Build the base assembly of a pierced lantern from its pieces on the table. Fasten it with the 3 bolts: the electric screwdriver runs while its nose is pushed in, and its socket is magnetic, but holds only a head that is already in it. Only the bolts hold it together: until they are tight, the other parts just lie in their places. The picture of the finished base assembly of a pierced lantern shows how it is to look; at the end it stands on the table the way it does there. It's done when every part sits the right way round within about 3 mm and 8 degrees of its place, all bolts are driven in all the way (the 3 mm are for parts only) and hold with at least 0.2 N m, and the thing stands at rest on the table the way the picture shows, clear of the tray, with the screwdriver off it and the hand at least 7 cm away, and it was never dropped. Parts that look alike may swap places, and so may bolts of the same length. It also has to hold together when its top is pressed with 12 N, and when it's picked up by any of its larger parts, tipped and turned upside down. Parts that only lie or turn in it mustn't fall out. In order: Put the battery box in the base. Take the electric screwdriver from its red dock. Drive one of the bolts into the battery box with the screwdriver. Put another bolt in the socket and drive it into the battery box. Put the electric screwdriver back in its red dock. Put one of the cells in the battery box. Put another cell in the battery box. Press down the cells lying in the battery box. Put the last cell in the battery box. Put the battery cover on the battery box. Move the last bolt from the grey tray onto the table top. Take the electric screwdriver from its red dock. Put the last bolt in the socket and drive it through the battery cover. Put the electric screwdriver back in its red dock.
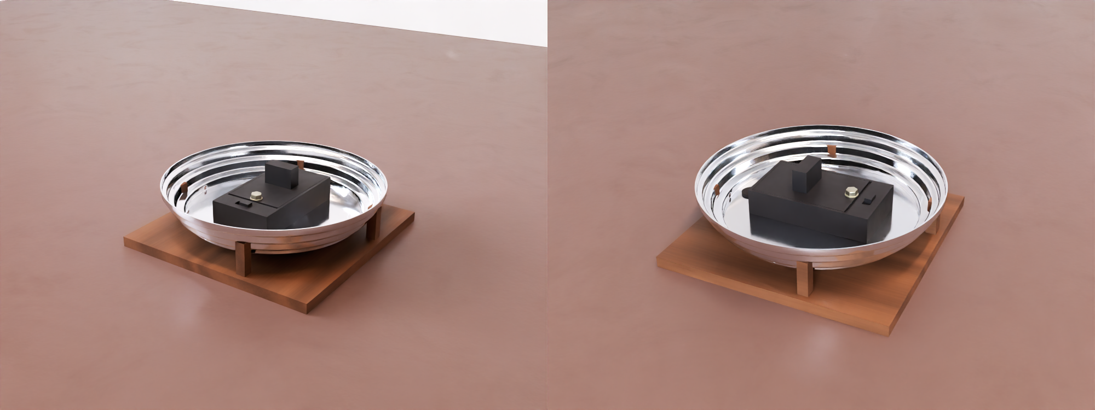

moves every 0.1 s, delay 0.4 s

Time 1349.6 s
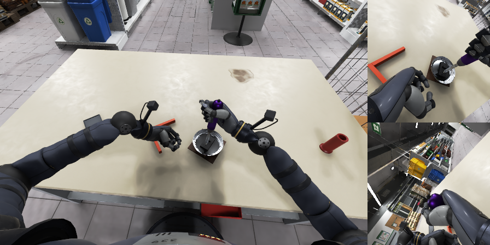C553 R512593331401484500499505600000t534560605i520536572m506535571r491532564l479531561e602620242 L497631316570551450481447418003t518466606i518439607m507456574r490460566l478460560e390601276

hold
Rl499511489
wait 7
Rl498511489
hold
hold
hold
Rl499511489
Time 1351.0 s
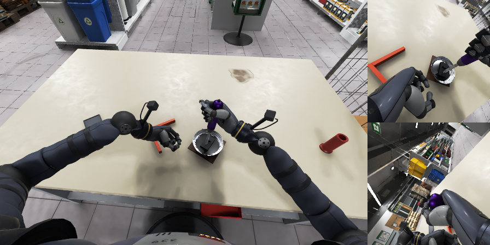C553 R512593331401484500499505600000t534560605i520536572m506535571r491532564l478531561e602620242 L497631316570551450481447418003t518466606i518439607m507456574r490460566l478460560e390601276

hold
hold
hold
hold
Rl499511488
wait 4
Rm500509481
hold
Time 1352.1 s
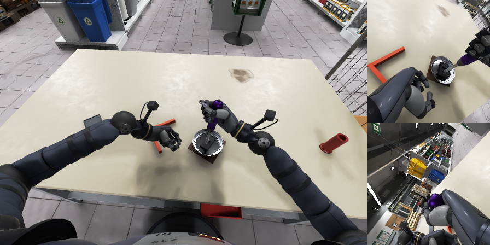C553 R512593331401484500499505600000t534560605i520536572m505535571r491532564l478531561e602620242 L497631316570551450481447418003t518466606i518439607m507456574r490460566l478460560e390601276

Rr500509489
hold
hold
Rl500511489
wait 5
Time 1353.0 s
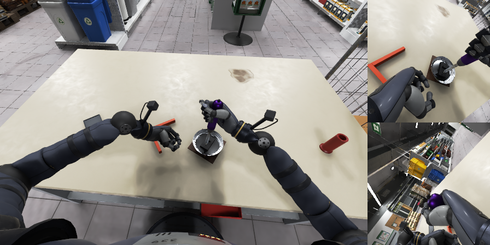C553 R512593331401484500499505600000t534560605i520536572m505535571r491532564l479531561e602620242 L497631316570551450481447418003t518466606i518439607m507456574r490460566l478460560e390601276

Rr499509489l499511488
hold
hold
Rl499511489
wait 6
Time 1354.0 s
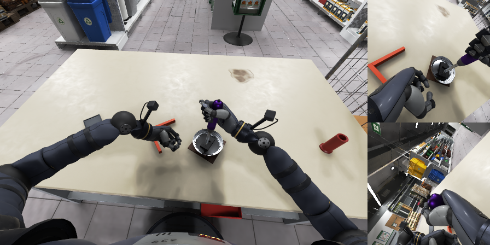C553 R512593331401484500499505600000t534560605i520536572m505535571r491532564l478531561e602620242 L497631316570551450481447418003t518466606i518439607m507456574r490460566l478460560e390601276

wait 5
Rm501508480
hold
hold
Rl498511489
hold
hold
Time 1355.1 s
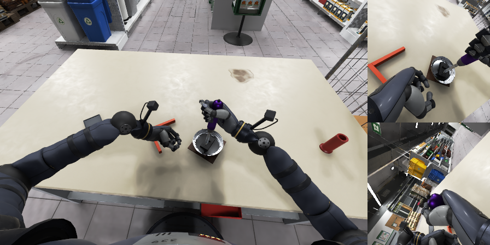C553 R512593331401484500499505600000t534560605i520536572m506535571r491532564l478531561e602620242 L497631316570551450481447418003t518466606i518439607m507456574r490460566l478460560e390601276

Rl499511489
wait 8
Rl500511488
Rr500509489
hold
hold
hold
hold
Rl499511489
hold
